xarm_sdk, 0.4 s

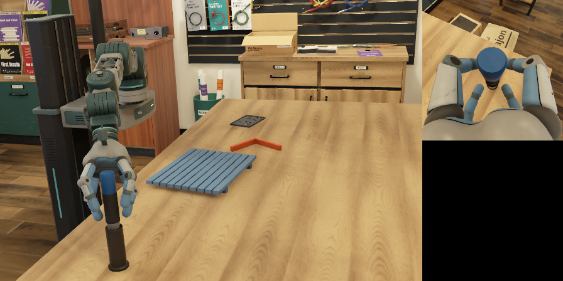R 456 -771 909, 32 -62 -71, -86 12 -50, 68, tips 0 -44 158, 43 0 158, 0 43 158, -43 0 158. Base. Camera 994 -1666 1400, -30 90 -32, 95 30 -5
arm.set_servo_cartesian([455.7, -770.8, 908.9, -145.0, -29.8, -117.2])
arm.set_gripper_position(361)
arm.move_thumb(0.0, -43.9, 157.6)
arm.move_index(43.5, 0.0, 157.6)
arm.move_middle(0.0, 43.3, 157.6)
arm.move_ring(-43.3, 0.0, 157.7)
base.move(0.0, 0.0, 0.0)

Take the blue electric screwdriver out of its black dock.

arm.set_servo_cartesian([455.9, -770.9, 906.4, -145.0, -29.8, -117.2])
arm.set_gripper_position(357)
arm.move_thumb(0.0, -41.5, 157.6)
arm.move_index(41.2, 0.0, 157.6)
arm.move_middle(0.0, 41.0, 157.7)
arm.move_ring(-41.0, 0.0, 157.7)
base.move(-0.1, 0.0, 0.0)
